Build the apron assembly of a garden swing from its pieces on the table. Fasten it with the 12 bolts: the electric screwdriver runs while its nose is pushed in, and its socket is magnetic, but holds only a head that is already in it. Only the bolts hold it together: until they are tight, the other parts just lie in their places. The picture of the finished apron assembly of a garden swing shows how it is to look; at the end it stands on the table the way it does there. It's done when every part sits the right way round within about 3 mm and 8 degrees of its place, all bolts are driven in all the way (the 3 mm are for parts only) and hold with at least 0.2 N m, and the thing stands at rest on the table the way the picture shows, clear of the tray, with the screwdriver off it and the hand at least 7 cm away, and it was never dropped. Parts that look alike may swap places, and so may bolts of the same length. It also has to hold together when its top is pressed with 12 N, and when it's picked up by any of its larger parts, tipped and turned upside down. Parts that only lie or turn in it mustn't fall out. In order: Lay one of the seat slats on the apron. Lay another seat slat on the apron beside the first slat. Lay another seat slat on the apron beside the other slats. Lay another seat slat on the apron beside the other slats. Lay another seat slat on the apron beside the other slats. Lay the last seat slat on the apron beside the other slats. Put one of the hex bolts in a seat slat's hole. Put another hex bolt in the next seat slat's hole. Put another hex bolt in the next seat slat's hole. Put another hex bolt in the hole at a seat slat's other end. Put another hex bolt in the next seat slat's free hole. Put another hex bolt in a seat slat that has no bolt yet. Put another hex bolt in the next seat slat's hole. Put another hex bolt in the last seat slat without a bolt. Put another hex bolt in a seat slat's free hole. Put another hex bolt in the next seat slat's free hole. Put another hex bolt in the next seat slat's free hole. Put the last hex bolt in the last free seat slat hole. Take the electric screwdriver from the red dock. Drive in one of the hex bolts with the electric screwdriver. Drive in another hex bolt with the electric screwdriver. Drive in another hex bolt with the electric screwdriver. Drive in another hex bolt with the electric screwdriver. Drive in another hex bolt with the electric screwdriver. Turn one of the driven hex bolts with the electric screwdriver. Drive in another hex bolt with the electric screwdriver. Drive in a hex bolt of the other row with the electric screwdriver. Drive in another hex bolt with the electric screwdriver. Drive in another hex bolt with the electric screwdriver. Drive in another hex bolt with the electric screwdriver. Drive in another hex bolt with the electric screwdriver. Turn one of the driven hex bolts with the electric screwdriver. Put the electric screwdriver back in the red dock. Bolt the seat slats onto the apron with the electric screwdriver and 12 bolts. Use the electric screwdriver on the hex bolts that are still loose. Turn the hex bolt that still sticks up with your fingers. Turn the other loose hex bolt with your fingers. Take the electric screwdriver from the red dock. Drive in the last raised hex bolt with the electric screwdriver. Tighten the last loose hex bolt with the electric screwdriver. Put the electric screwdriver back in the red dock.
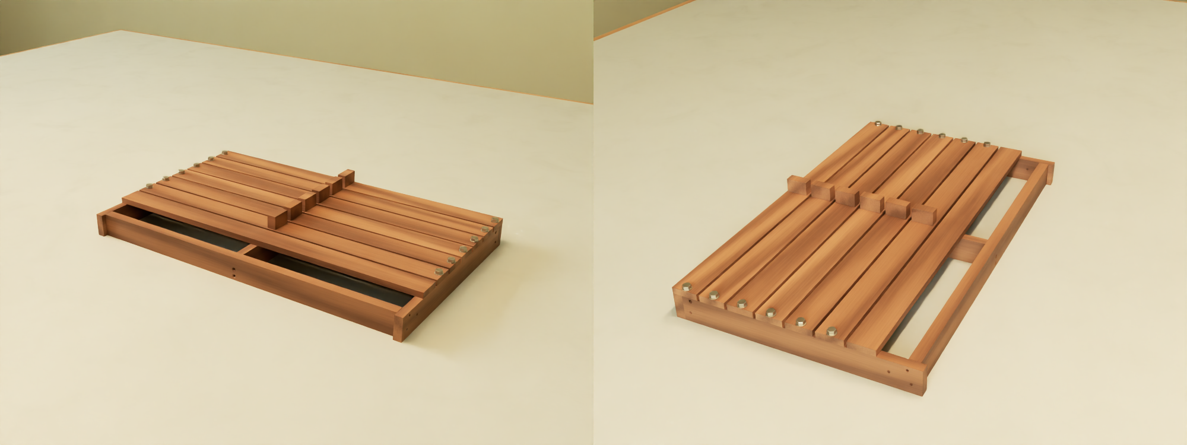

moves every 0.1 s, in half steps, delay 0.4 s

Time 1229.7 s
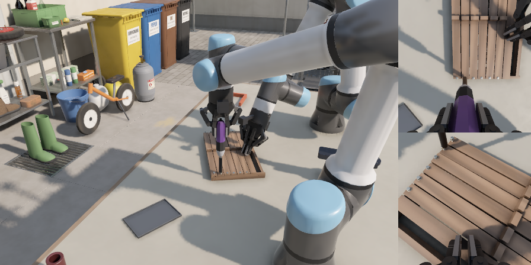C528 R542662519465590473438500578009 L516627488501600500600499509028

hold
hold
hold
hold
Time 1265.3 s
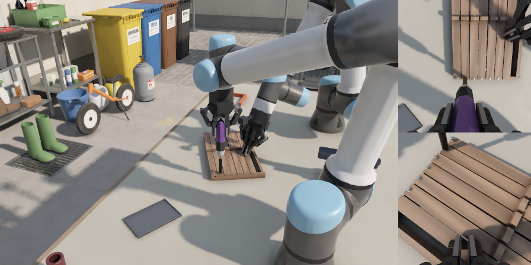C528 R542662519465590473438500578009 L516627489500600500600500509028

hold
hold
hold
hold
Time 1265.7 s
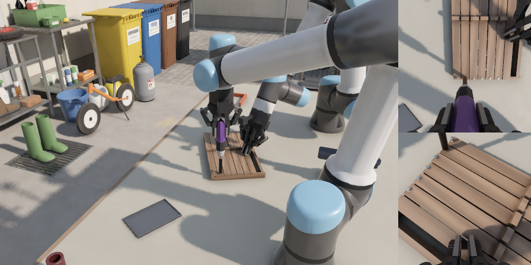C528 R542662519465590473438500578009 L516627489500600500600500509028

hold
hold
hold
hold
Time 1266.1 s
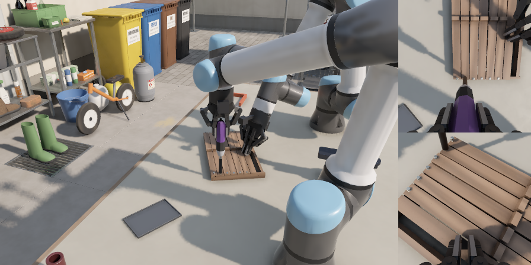C528 R542662519465590473438500578009 L516627489500600500600500509028

hold
hold
hold
hold
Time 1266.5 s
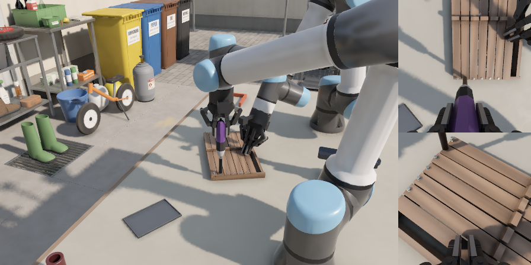C528 R542662519465590473438500578009 L516627489500600500600500509028

hold
hold
hold
hold
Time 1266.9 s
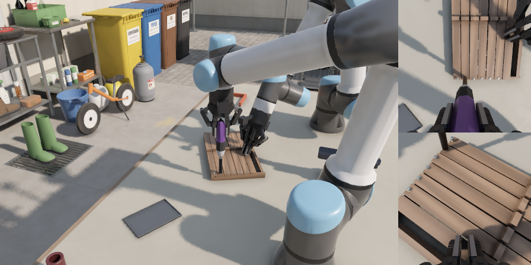C528 R542662519465590473438500578009 L516627489500600500600500509028

L500504500
L500506500
L500510500
hold
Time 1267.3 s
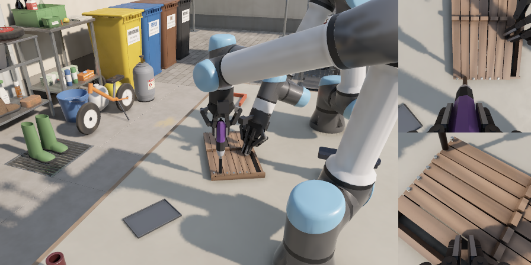C528 R542662519465590473438500578009 L516627489500600500600500509028

L499508498
L499510498
L500510500
hold
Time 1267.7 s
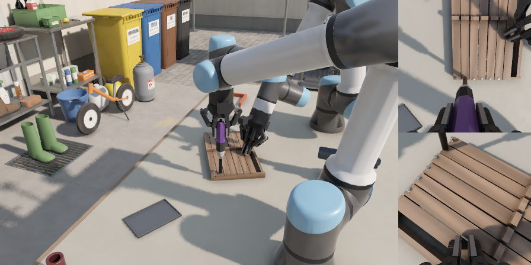C528 R542662519465590473438500578009 L516628489500600500600500509028

L500508500
L500510500
L500510500
L500510500
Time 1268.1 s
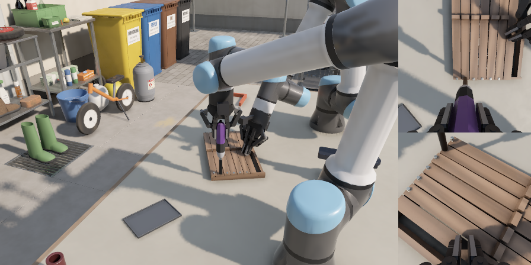C528 R542662519465590473438500578009 L516629489500600499600500510028

L500512500
hold
hold
hold
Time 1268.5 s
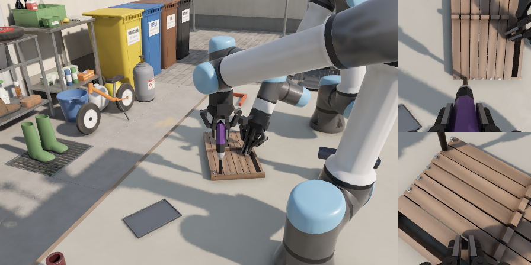C528 R542662519465590473438500578009 L516629489500600499600500509028

hold
hold
hold
hold
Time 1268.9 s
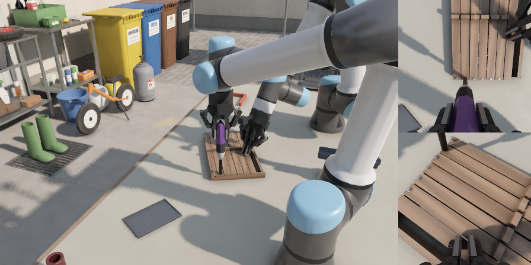C528 R542662519465590473438500578009 L516629489501600499600500509028

hold
hold
hold
hold
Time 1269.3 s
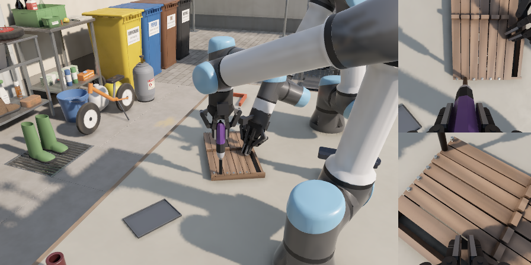C528 R542662519465590473438500578009 L516629489501600499600499509028

hold
hold
hold
hold
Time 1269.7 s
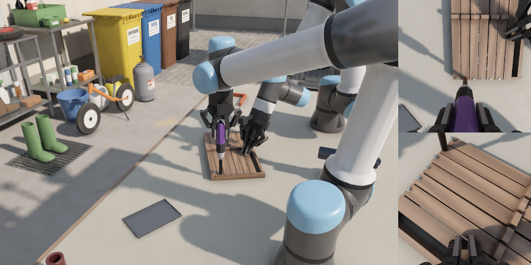C528 R542662519465590473438500578009 L516629489501600499600500509028

hold
hold
hold
hold
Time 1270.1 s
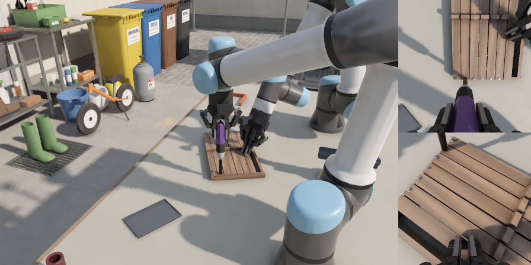C528 R542662519465590473438500578009 L516629489501600499600500509028

hold
hold
hold
hold
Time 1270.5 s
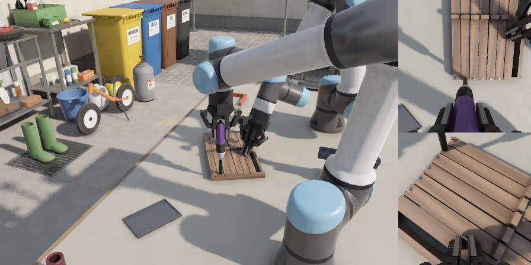C528 R542662519465590473438500578009 L516629489501600499600500509028

hold
hold
hold
hold
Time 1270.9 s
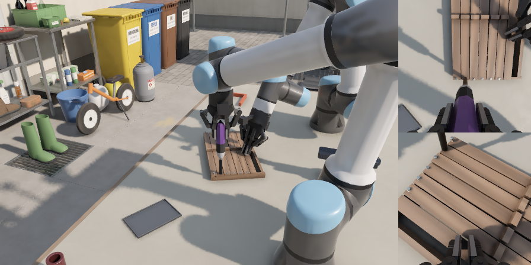C528 R542662519465590473438500578009 L516629489501600499600500509028

L502504499
L502488499
L500474500
L500468500
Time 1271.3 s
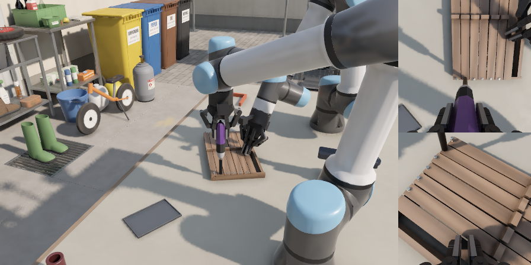C528 R542662519465590473438500578009 L516629489501600499600499509028

L500468500
L500476496
L501486493
L500494491
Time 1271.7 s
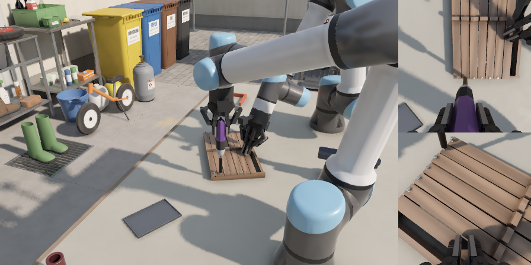C528 R542662519465590473438500578009 L516624489500600500600500509028

L501498493
hold
hold
hold
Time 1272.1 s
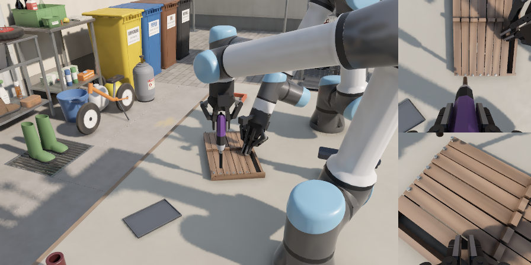C528 R542662519465590473438500578009 L516621487500600500600500509028

hold
hold
hold
hold
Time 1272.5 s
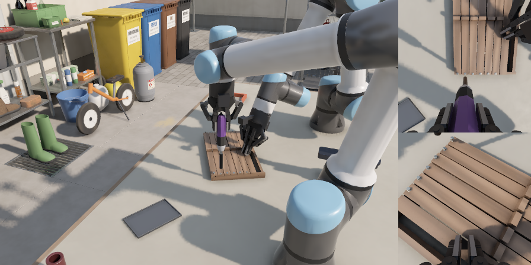C528 R542662519465590473438500578009 L516621487500600500600500509028

hold
hold
hold
hold
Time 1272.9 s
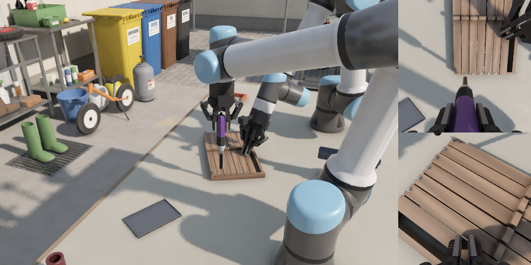C528 R542662519465590473438500578009 L516621487500600500600500509028

hold
hold
hold
hold
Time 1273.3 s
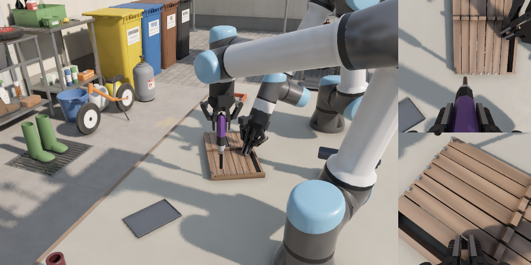C528 R542662519465590473438500578009 L516621487500600500600500509028

hold
hold
hold
hold
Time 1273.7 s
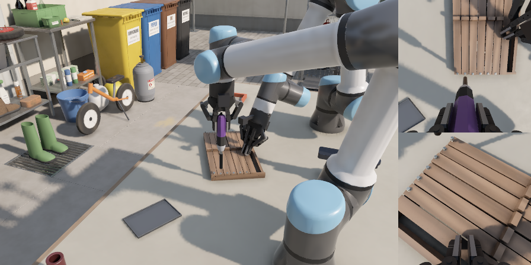C528 R542662519465590473438500578009 L516621487500600500600500509028

hold
hold
hold
hold
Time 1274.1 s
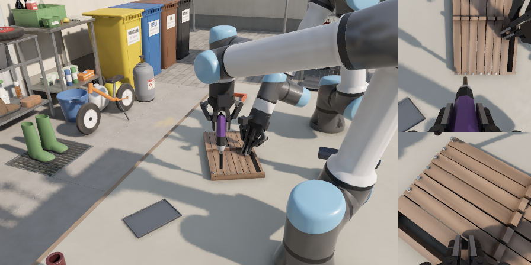C528 R542662519465590473438500578009 L516621487500600500600500509028

hold
hold
hold
hold
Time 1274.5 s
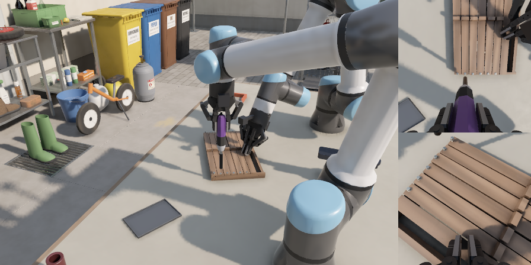C528 R542662519465590473438500578009 L516621487500600500600500509028

hold
hold
hold
hold
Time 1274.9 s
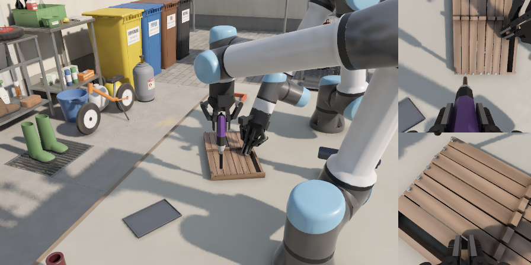C528 R542662519465590473438500578009 L516621487500600500600500509028

hold
hold
hold
hold
